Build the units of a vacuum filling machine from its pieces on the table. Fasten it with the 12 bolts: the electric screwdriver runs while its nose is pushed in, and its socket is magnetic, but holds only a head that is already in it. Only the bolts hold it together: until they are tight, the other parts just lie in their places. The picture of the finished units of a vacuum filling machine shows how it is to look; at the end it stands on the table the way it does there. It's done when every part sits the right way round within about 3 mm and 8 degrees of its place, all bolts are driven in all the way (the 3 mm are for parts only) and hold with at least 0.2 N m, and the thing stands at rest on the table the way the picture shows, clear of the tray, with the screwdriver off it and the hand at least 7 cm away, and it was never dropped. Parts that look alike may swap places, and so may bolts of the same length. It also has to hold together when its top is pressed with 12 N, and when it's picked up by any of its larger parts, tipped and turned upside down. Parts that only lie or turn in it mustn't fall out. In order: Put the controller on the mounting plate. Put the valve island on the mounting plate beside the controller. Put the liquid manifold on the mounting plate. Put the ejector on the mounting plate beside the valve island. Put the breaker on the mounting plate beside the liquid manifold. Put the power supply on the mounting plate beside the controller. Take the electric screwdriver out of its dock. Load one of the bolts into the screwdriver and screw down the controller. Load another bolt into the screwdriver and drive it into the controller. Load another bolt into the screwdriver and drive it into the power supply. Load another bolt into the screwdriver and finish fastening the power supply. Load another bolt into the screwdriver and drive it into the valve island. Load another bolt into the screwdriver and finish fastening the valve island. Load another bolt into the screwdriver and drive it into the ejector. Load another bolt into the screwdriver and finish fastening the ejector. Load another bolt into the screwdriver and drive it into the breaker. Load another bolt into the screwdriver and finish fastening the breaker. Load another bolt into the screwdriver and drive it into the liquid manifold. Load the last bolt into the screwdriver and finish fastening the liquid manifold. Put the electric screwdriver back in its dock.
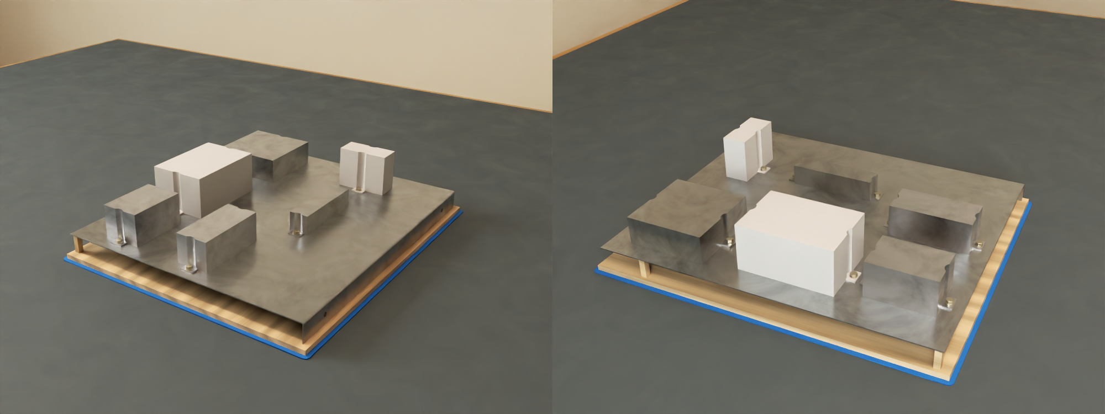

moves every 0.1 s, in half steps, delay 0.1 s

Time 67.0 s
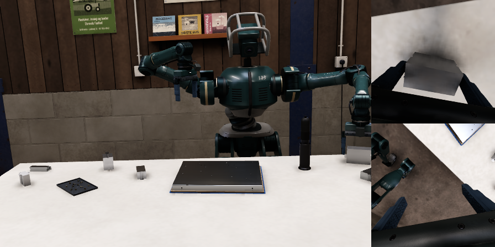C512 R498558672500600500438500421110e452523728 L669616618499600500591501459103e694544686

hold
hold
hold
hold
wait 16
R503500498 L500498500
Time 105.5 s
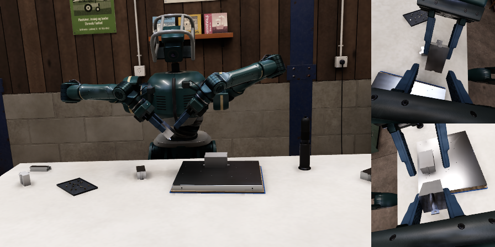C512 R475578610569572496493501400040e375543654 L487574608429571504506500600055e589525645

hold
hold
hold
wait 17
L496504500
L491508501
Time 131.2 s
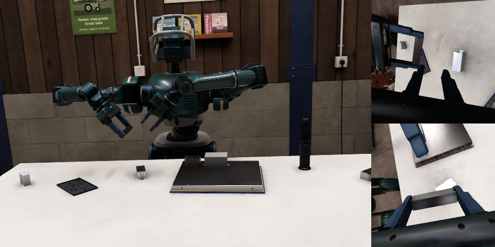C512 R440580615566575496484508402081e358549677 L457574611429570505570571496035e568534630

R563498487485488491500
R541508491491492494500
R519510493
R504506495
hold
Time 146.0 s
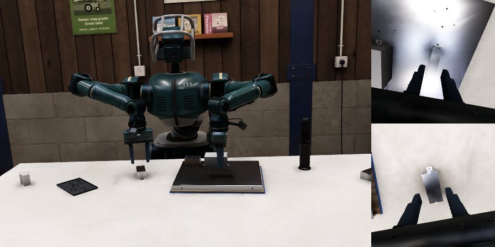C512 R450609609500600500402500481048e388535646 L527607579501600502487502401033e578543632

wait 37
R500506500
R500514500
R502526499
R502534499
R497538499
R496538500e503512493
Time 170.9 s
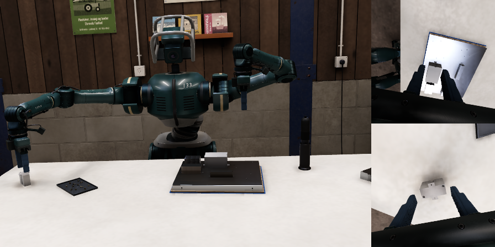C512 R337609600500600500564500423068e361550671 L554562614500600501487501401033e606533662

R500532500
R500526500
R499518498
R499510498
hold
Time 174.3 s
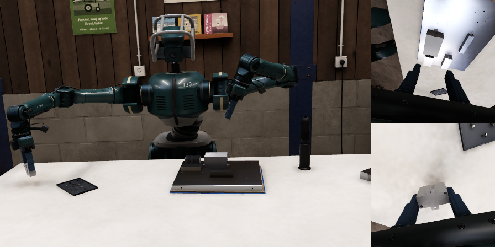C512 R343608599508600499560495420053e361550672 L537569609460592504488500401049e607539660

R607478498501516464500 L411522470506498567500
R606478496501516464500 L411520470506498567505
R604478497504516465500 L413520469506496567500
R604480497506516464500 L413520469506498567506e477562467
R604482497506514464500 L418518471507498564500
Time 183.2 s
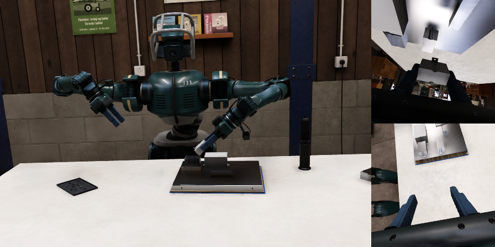C512 R430570614558582495493499400066e359538679 L514592586429570507490500401053e596548643

R411474539506498562500 L597522475495502439500
R414472536505498561500 L598520472495502439500
R422478534506500555500 L595522472494502440500
R437482527506500543500 L589520473495504442500
R459488518503498528500 L582522477496504448500
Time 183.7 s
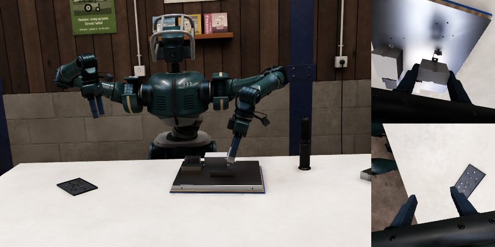C512 R410564623513599498493499400066e361530683 L538597580470595504489500401053e591537642

R482494509502498515500 L562530483497502462500
R495498503 L534538491498502478500
L511536495499502491500e490502492
L502524499
L500510500
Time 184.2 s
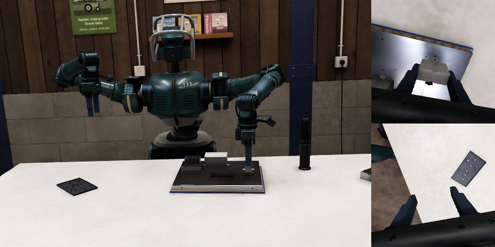C512 R404562625500600500493500400066e361528683 L552605576500600502487502401053e587535639

L500504500500500500500
L500500500
hold
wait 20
L500502500
L500504500
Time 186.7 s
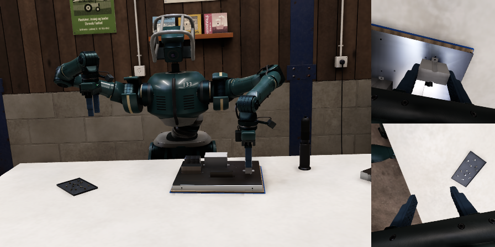C512 R404562625500600500493500400066e361528683 L552606576500600502487502401053e587535639

L500508500
L500512500
L500514500
L500514500500498500500
L500512500
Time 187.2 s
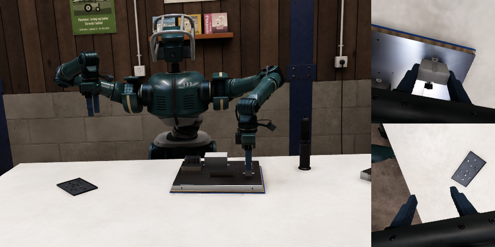C512 R404562625500600500493500400066e361528683 L552609576500600502487502401053e587536639

L500510500
L500508500
L499506498
L499506498
L499508498
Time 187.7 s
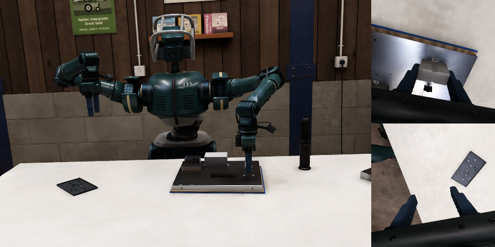C512 R404562625500600500493500400066e361528683 L552611576500600502488502401053e587537639

hold
hold
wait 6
L502506499
L500504500
L500500500
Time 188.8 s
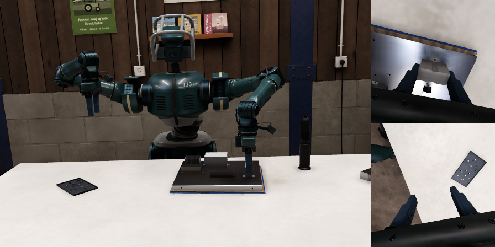C512 R404562625500600500493500400066e361528683 L552611575500600502488502401053e587538638

hold
L499498498
L499500498
L499502498
hold
R500500500
L499504498
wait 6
L500504500500500500514
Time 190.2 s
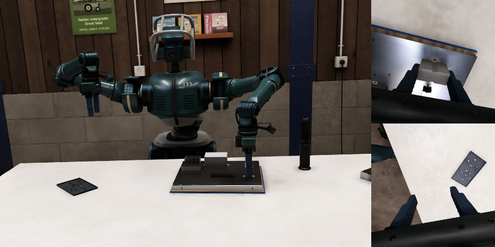C512 R404562625500600500493500400066e361528683 L552611575500600502488502401053e586538638

L499504498500500500513
hold
L502500499
hold
L502492499
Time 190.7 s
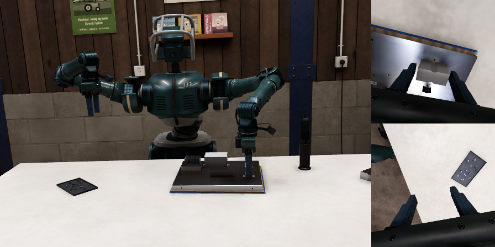C512 R404562625500600500493500400066e361528683 L552612575500600502488502401066e586538638

L500480500
L500466500
L500458500
L500462500
L499472503
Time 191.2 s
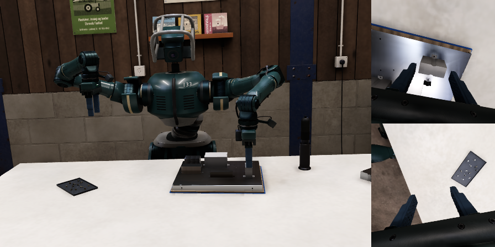C512 R404562625500600500493500400066e361528683 L552605575500600502488502401066e587536639

L499484503
hold
hold
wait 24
B500501500
B501504500
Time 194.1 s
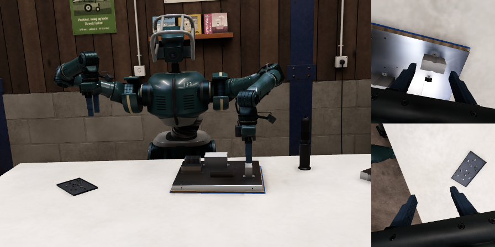C512 R404562625500600500493500400066e361528683 L552601575500600502488502401066e587534640

B501509500
B502514500
B502518500
B503522501
B503526501
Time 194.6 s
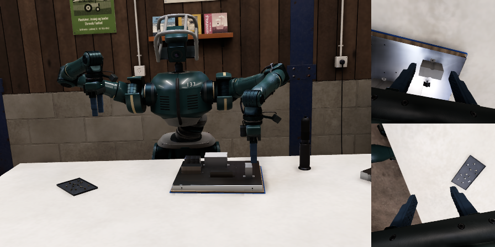C512 R410562624500600500493500400066e366528682 L557601574500600502488502401066e592534639

B504530500
B504532500
B505535500
B505536501
B505538501
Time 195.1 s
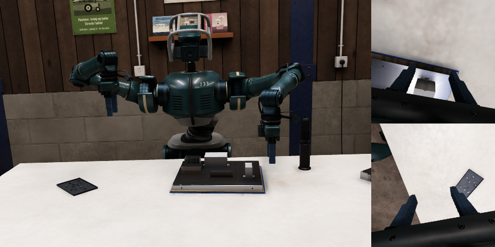C512 R425562621500600500493500400066e382528678 L573601571500600502488502401066e608534635

B505538501
B505538500
B505537500
B504536500
B504535501
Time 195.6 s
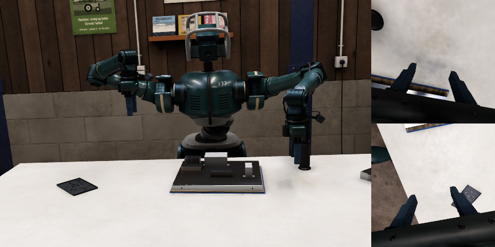C512 R446562616500600500493500400066e402528674 L593601567500600502488502401066e628534631

B504533501
B504530501
B504526500
B503522500
B502519500
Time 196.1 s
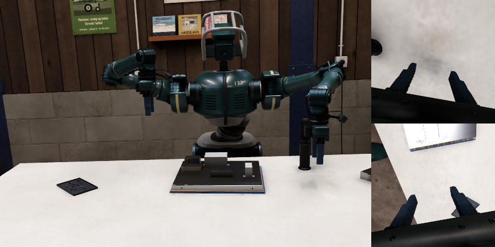C512 R462562613500600500494500400066e419528670 L609601564500600502489502401066e645534628

B502514500
B502509500
B501505500
hold
hold
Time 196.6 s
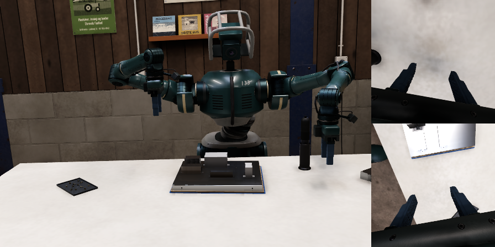C512 R469562611500600500494500400066e426528669 L617601562500600502489502401066e652534627

hold
hold
hold
hold
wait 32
L503500501500500500504
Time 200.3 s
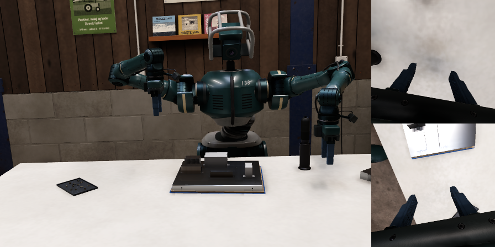C512 R469562611500600500494500400066e426528669 L617601562500600502489502401066e652534627

L514502503500494500500
L529504505500486500500
L554508507500478500500
L572512507500470500507
L583514510500464500500
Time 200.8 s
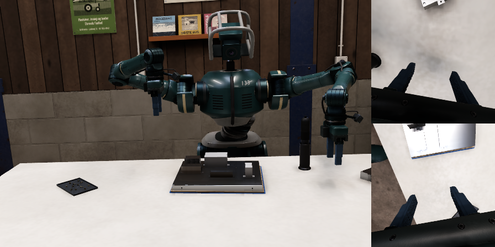C512 R469562611500600500494500400066e426528669 L625603564500600502501502400074e655535629

L587514512500462500504e542524533
L587514515499462498500
L583514517499462498505
L582512515500464500500
L582512515500464500500
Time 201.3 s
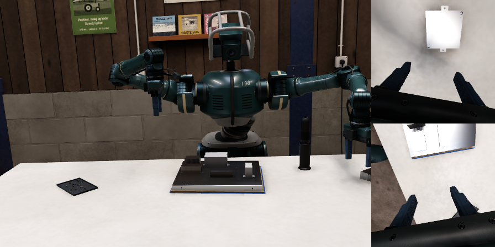C512 R469562611500600500494500400066e426528669 L648606567499600501535501406086e666540638

L569516514500470500500
L550518509500480500500
L528516504500488500500
L510512501499496498505e505514504
L503506501
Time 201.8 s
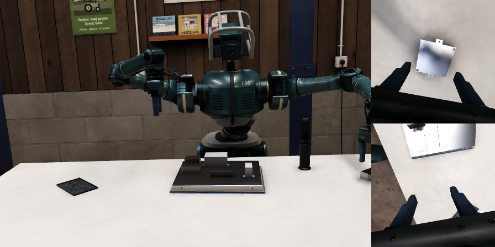C512 R469562611500600500494500400066e426528669 L661610570499600501553501415086e670543643

L500500500500500500500
L499498498500500500497
hold
L500500500
hold
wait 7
